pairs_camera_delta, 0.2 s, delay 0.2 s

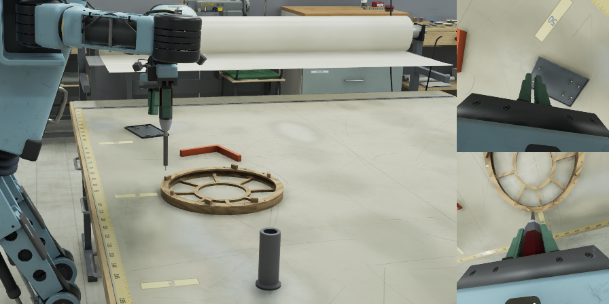R -155 -102 1822, -2 96 28, 17 28 -95, 32. L -241 -132 2365, -6 100 -1, -65 -3 76, 8. Base. Camera 620, 2 -96 -28

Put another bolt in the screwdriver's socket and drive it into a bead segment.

R: position x=-2 y=+22 z=+0 rotation rx=-0.2 ry=-0.1 rz=+0.2 grip=-32 | L: position x=-47 y=+11 z=+74 rotation rx=+15.0 ry=+11.0 rz=+0.0 grip=+1
